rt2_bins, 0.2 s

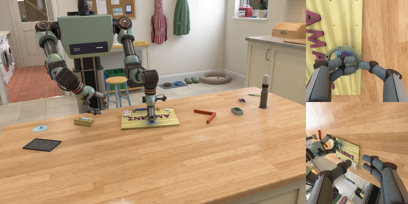R 603 -28 156, -21 61 -77, -12 -79 -60, 25, tips 0 -22 146, 12 21 147, -12 21 147. L 594 228 42, -1 0 -100, 96 -29 -1, 5, tips 0 12 130, 12 -10 131, -12 -9 131. Base. Camera 1840 -184 617, -89 30 -34, 33 94 -4

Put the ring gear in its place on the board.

0 128 128 128 128 128 128 204 128 128 128 128 128 128 128 128 128 128 129 118 128 128 129 255 128 128 128 128 128 128 128 128 128 128 128 128
